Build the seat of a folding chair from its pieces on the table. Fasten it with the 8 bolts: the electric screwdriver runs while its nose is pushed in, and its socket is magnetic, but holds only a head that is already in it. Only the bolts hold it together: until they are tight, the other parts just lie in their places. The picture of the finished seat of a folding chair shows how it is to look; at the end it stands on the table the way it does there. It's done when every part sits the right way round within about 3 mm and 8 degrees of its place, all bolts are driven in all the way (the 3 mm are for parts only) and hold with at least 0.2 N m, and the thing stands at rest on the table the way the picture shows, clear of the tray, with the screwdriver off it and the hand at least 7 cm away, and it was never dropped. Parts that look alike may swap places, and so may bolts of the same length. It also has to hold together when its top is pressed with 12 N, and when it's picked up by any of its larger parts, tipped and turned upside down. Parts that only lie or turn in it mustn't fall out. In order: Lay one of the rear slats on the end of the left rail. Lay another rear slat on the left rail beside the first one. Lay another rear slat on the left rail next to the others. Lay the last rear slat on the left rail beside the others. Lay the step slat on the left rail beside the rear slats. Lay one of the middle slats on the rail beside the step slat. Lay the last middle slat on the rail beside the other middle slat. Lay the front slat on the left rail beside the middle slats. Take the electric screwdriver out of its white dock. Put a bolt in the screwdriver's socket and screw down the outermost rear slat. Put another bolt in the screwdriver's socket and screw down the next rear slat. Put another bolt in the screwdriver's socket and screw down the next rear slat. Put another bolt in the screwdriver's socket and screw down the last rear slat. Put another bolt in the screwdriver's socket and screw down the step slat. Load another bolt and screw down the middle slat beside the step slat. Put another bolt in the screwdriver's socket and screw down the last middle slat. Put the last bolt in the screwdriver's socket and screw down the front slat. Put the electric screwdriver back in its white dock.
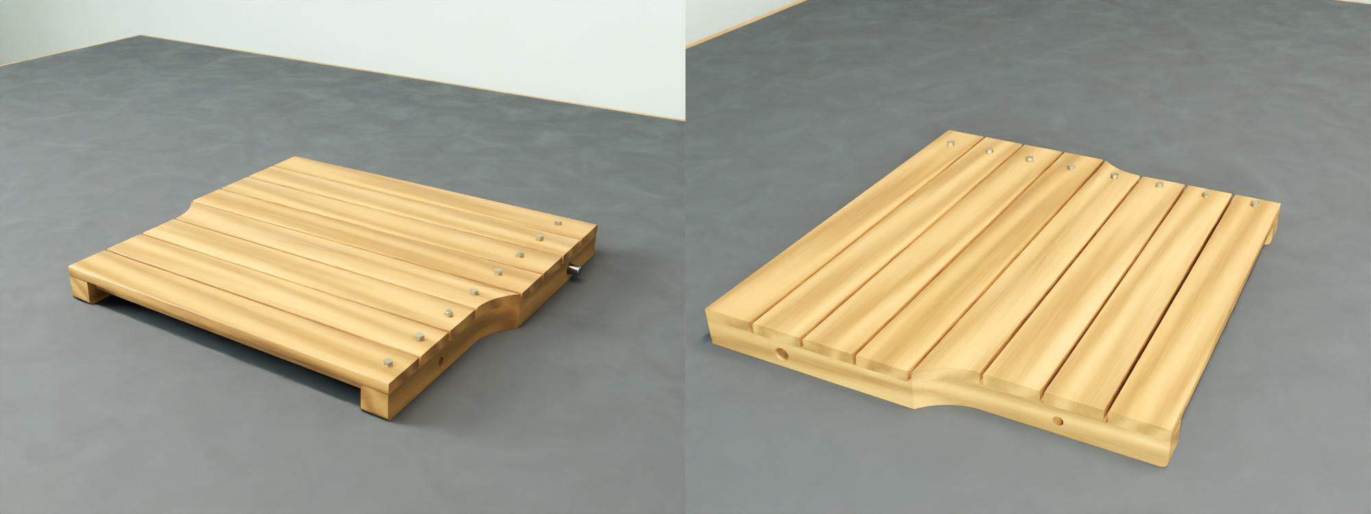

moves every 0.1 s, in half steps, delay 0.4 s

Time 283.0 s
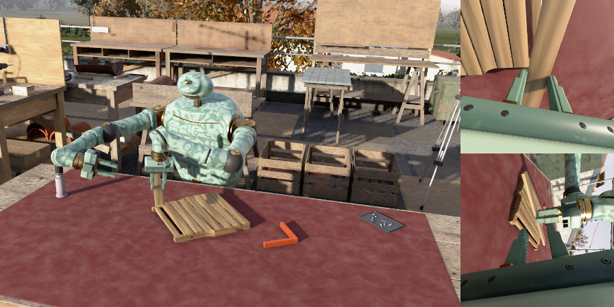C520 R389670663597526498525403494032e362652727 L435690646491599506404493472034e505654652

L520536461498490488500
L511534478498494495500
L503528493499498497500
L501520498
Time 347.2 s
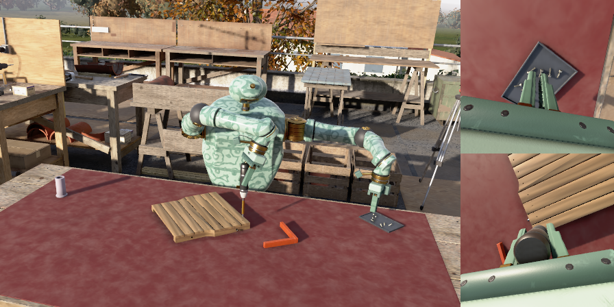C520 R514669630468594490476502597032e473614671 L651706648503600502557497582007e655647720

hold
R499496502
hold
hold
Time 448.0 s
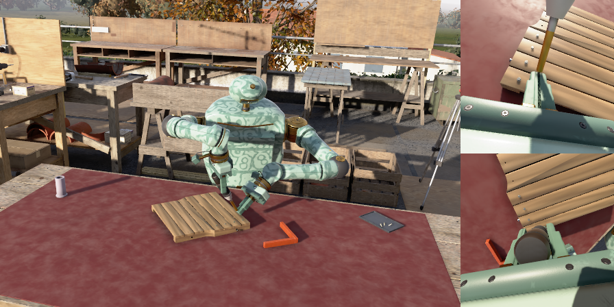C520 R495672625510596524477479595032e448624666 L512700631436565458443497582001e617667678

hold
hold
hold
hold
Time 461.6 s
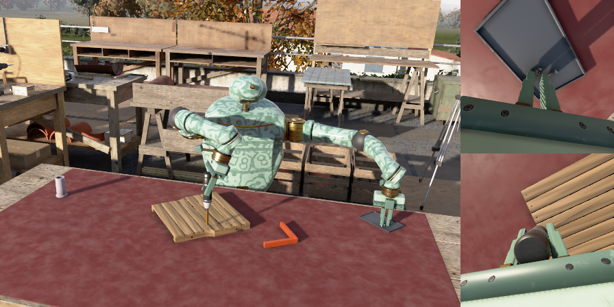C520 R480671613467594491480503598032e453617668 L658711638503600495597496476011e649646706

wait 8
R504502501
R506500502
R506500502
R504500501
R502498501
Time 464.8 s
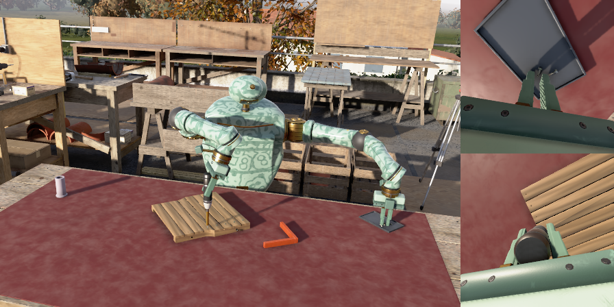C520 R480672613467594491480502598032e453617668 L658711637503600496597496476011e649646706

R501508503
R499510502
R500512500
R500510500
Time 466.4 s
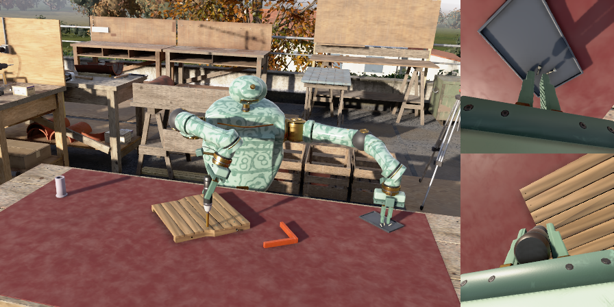C520 R480674613467594491480503598032e453619668 L658709638503600496597496476011e649645707

L504470500500526500500
L509478499500540500500
L511492500500554500500
L511502500500562500500
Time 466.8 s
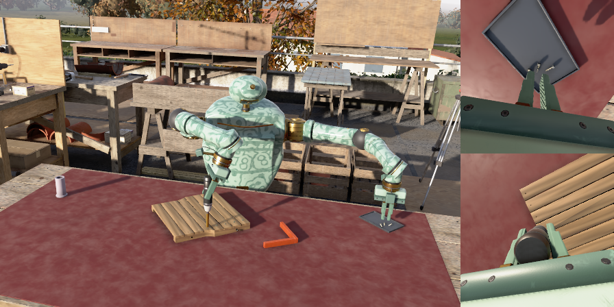C520 R480674613467594491480503598032e453619667 L658704638503600495595496470011e649644707

L511512500500558500500
L511518500500550500500
L509522499500538500500
L506524500501524498500
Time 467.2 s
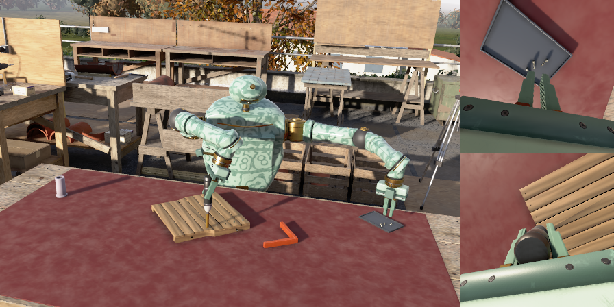C520 R480674613467594491480503598032e453619668 L661701638500600495577496437011e649644707

L502520501499512497500
L499516502
L499508502500500500500
hold
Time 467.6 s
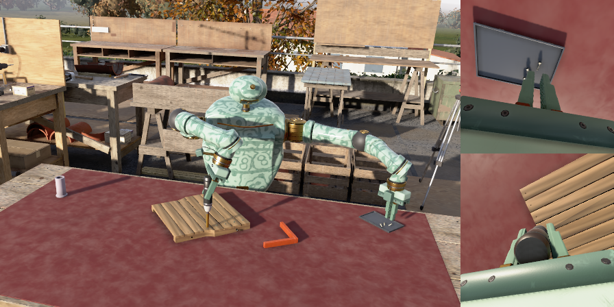C520 R480674613467594491480502598032e453619667 L664707638499600495554496416011e649647706

hold
hold
hold
hold
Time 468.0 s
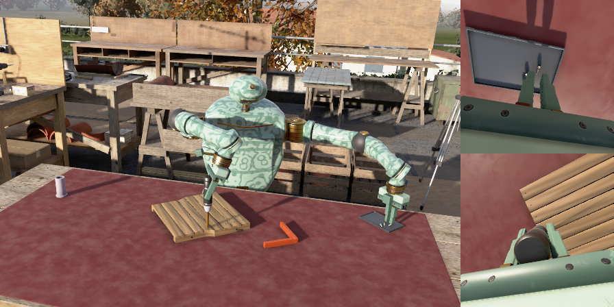C520 R480674613467594491480502598032e453619667 L664708638499600495554496416011e649648707

hold
hold
hold
hold
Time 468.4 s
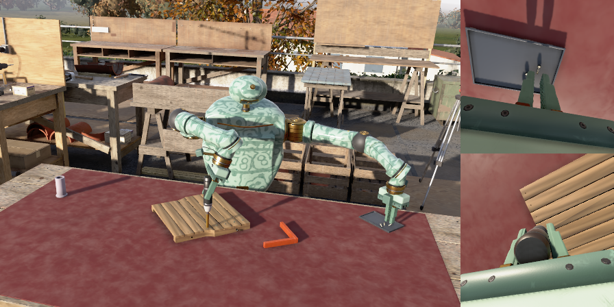C520 R480675613467594491480502598032e453619667 L664708638499600495554496416011e649648707

hold
hold
hold
hold
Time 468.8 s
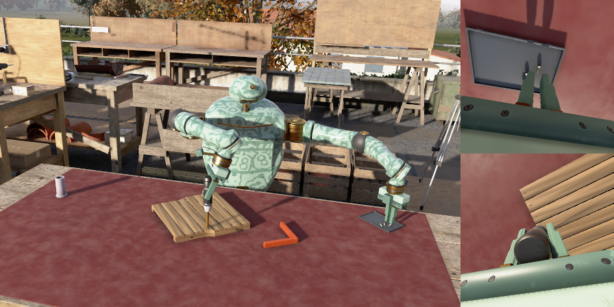C520 R480675613467594491480502598032e453619667 L664708638499600495554496416011e649648707

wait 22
L502502501
L505504504
L508508507e503496503
L508512507
L507514505
L503512503
L500508500
hold
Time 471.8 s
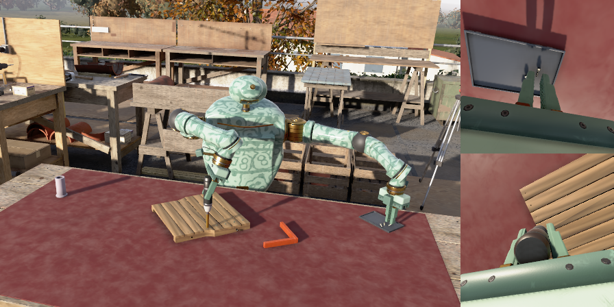C520 R480675613467594491480502598032e452619667 L665710639499600495554496416011e649647707

hold
hold
hold
hold
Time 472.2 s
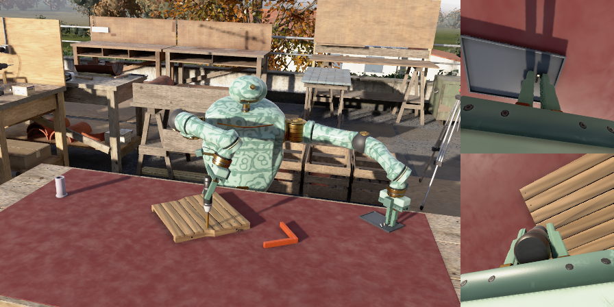C520 R480675613467594491480502598032e452619667 L666712639499600495554496416011e649648707

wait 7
L499500502500500500489
hold
hold
hold
hold
hold
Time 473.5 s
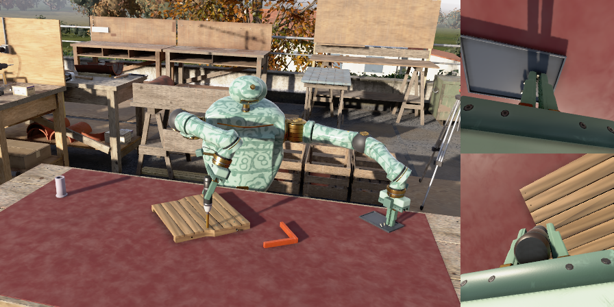C520 R480675613467594491480502598032e452619667 L666712639499600495554496416006e649648707

hold
L504498500
L507498499
L507500499
L507500499
L507500499
L503500499500500500514
L500500500500500500504
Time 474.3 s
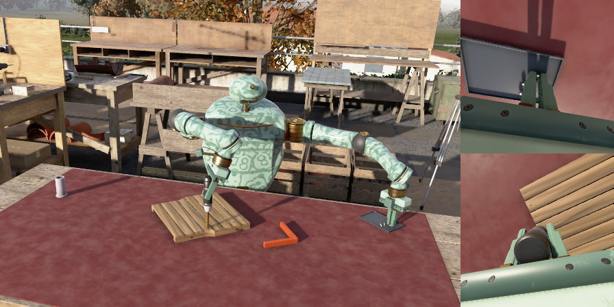C520 R480675613467594491480502598032e452619667 L667712639499600495554496416006e649648707

hold
L496498499
L491498496
L490498494
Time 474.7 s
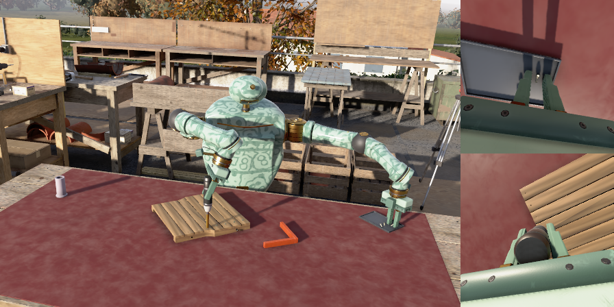C520 R480675613467594491480502598032e452619667 L668713639499600495554496416010e649649706

L491498494
hold
hold
L499500502500500500497
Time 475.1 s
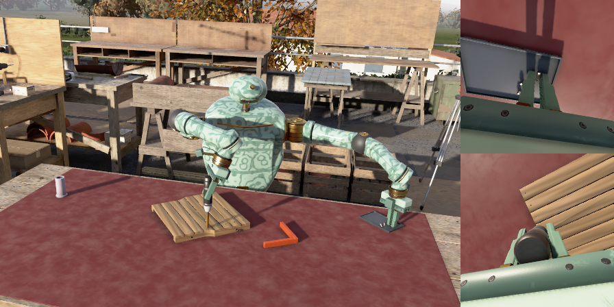C520 R480675613467594491480502598032e452619667 L666712638499600495554496416010e648649705

hold
hold
hold
hold
L500502500
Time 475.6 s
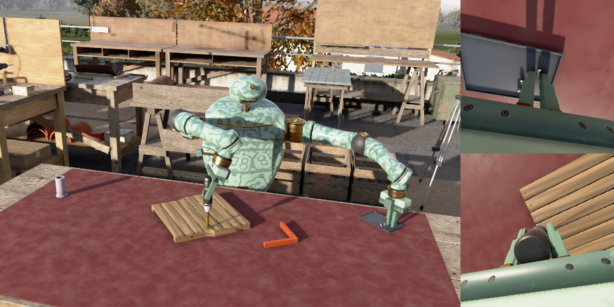C520 R480675613467594491480502598032e452619667 L666713638499600495554496416004e648649705

L500504500
hold
hold
hold
L500502500500500500495
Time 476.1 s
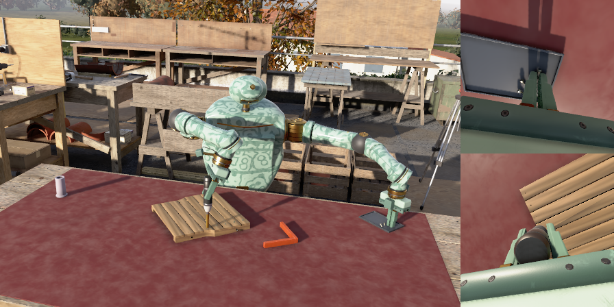C520 R480675613467594491480503598032e452619667 L666713638499600495554496416004e648649705

hold
hold
hold
hold
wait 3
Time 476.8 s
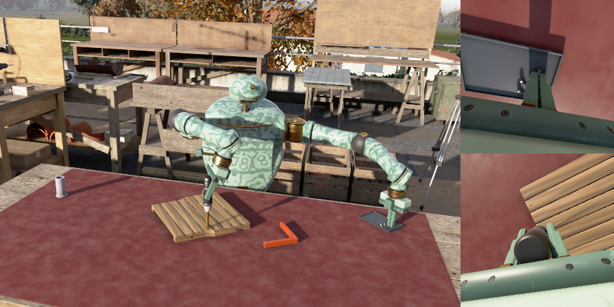C520 R480675613467594491480503598032e452619667 L666713638499600495554496416001e648649705

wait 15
L499498502
R499506502 L499486502
R499508502 L494472500499504502500
R499508502 L481460499497510503500
R499508502 L459464501496522505500
R499508502 L431476500493538508500
R499510502 L412488499489550511500
L401494499487556512500
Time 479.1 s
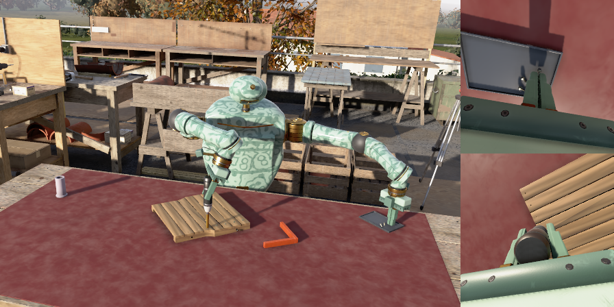C520 R480675613467594491480503598032e452619667 L664708637498600494551496414001e649647707

L399496498485558511500e507500514
L399498498483560510500
L397498499481560510500
L395496498480560507500
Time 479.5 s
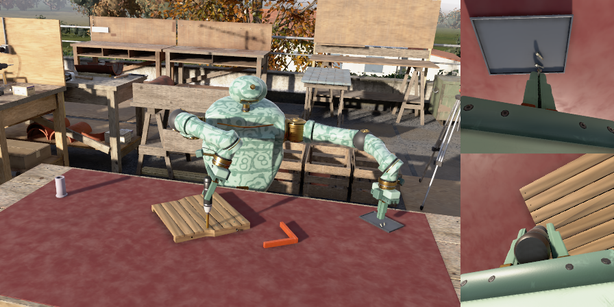C520 R480675613467594491480503598032e452619667 L650704637490599489524491403001e651647711

L397496499478558506500
L393496502476558505500
L392494501474558505500
L393496498473558504500e492506484
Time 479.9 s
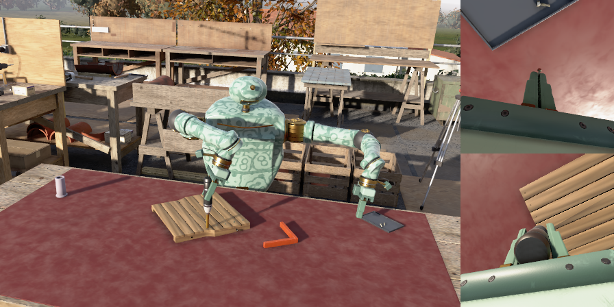C520 R480675613467594491480503598032e452619667 L625704635477596482476476406001e652648713

L395498498471556501500
L394498500470556501500
L394498500468554500500
L396498497466552499500
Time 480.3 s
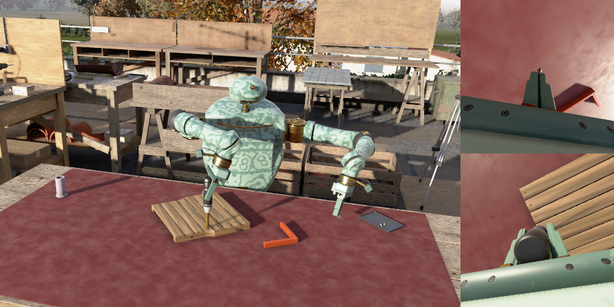C520 R480675613467594491480503598032e452619667 L605703634467592478444462427001e651650710

L394496496465552497500
L395496498463552496500e473514461
L397494499463550496500
L398496497461550495500
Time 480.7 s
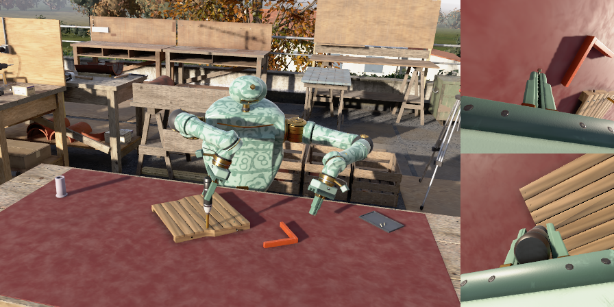C520 R480675613467594491480503598032e452619667 L581702633457586473420450466001e647653704

L398498497459548494500
L395496498458546492500
L392494500456544491500
L395494498454544490500
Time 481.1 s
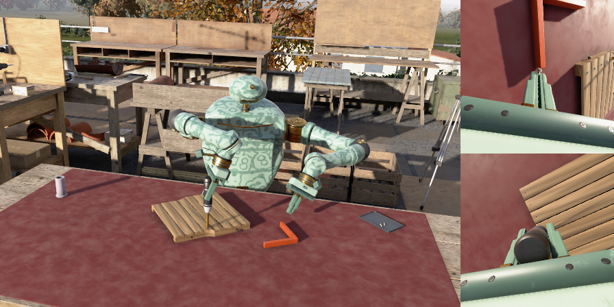C520 R480675613467594491480503598032e452619667 L558701631449580468414450513001e640657695

L399494498454540490500
L403496500456538491500
L418502499463532491500
L444512499474520494500
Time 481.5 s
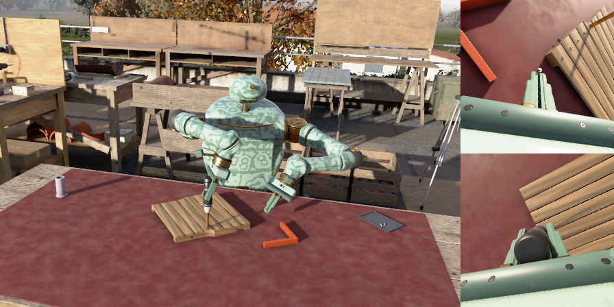C520 R480675613467594491480503598032e452619667 L534699631442573463424468556001e629663685

L468520500486512497500
L487522501
L497518501498500499500
L500514500
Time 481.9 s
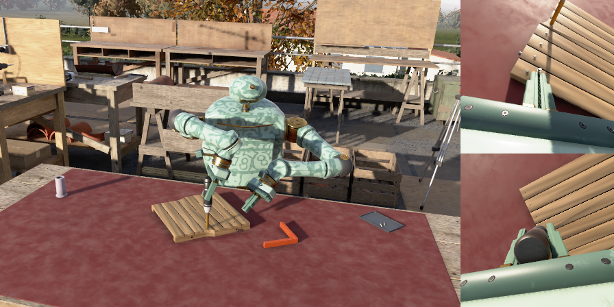C520 R480675613467594491480503598032e452619667 L515698631437566459440493580001e618668679

L500510500
L501506498
L503506499
R500508500
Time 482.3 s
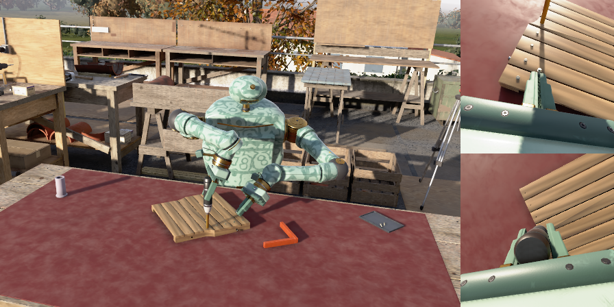C520 R480675613467594491480503598032e452619667 L512703631436565458443497582001e617671679

hold
hold
hold
hold
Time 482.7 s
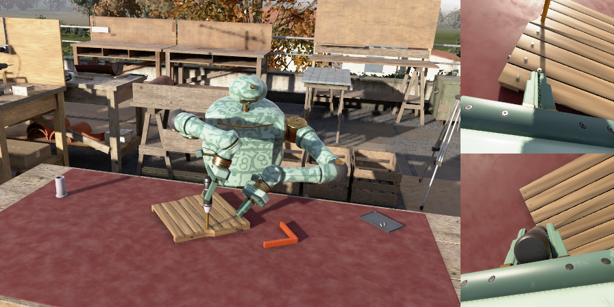C520 R480675613467594491480503598032e452619667 L512703631436564458443497582001e617671679

hold
R499506502
R499500502
R500494500
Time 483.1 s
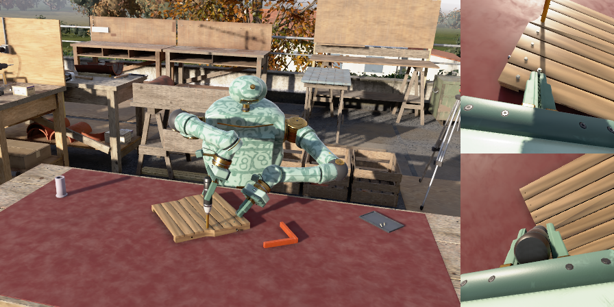C520 R480675613467594491480503598032e452619667 L512703631436564458443497582001e617671679

R502484501
R503472503503502497500
R508460507506502491500
R513462512510502487500 L500504500
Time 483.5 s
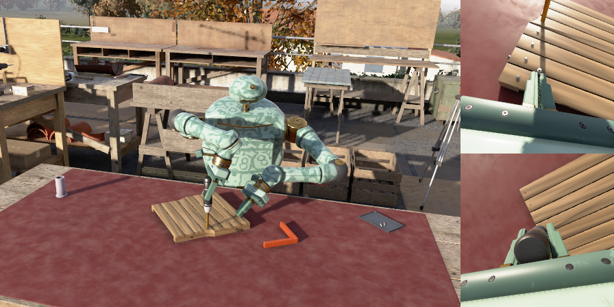C520 R480675613467594491480503598032e452619667 L512703631436564458443497582001e617671679

R519468518518504477500 L500498500
R527474528526506467500 L502494501
R531482534528508462500 L500488500
R533490535528508462500 L499484502
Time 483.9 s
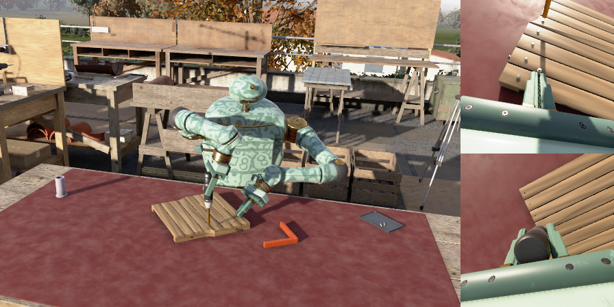C520 R482668614473596496481499598032e454616669 L512703631436564458443497582001e617671679

R529500529523506470500 L499486502
R524506521515504480500 L500492500
R514508514508502490500 L500496500
R507506509
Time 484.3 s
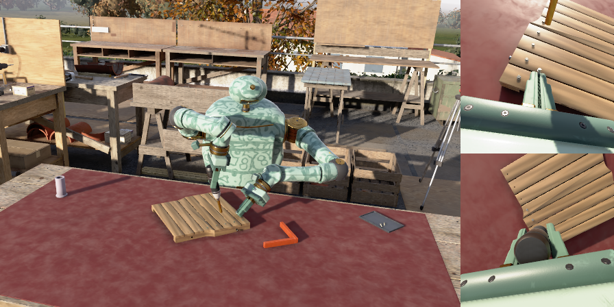C520 R488664620496599514484485598032e452617668 L512702630437565458443497582001e617669678

hold
L501498503
hold
hold
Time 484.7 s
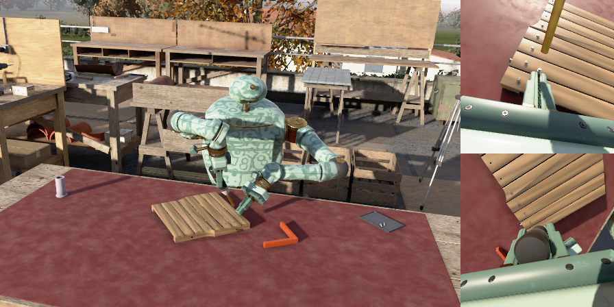C520 R492666624508597524484477596032e451620667 L512700630437565458443497582001e617669678

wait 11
R501498503
R503504503
R507508505
R508512507
R510516508
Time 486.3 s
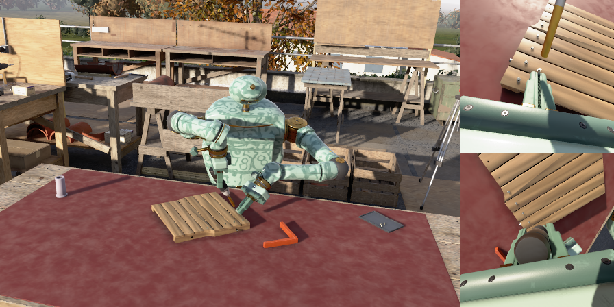C520 R493666624508597524484477596032e451620667 L512700631437565458443497582001e617669678

R508514507497492497500
R507508505492482493500
R504502501486468488500 L499496502
R503500499477452482500 L499496502
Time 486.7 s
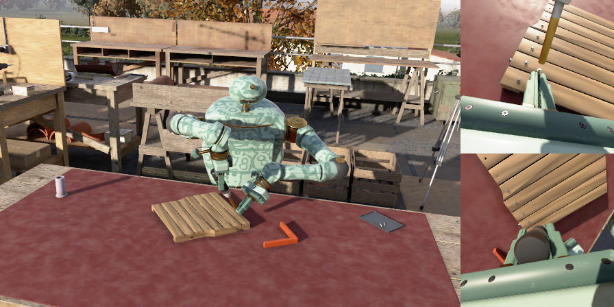C520 R494669625508597524484477596032e450622667 L512700631437565458443497582001e617669678

R503500499473444481500
R503500499471442480500e449520508
R503498499472442478500
R503498499472442478500
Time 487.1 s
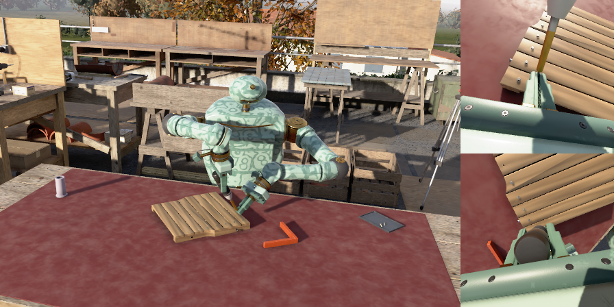C520 R494672624513598514454494589032e443623667 L512700630437565458443497582001e617668678

R504500500473442481500
R506498500473442481500
R504496501477452482500
R502496501484466487500
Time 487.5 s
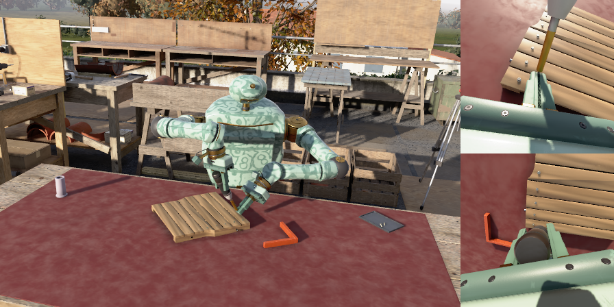C520 R494673622523597502425517563032e432628669 L512700631437565458443497582001e617668679

R502498501491482494500
R502500501496494499500
R501498503
hold
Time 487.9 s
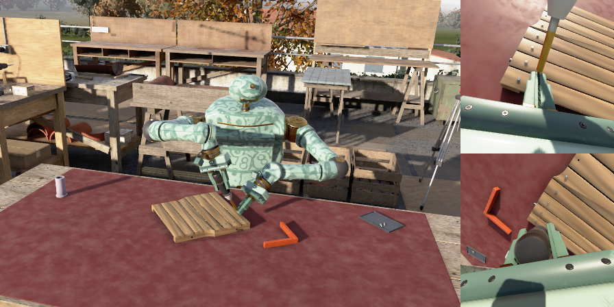C520 R495673621536593496411535529032e425632672 L512700631437565458443497582001e617668678

hold
hold
hold
hold
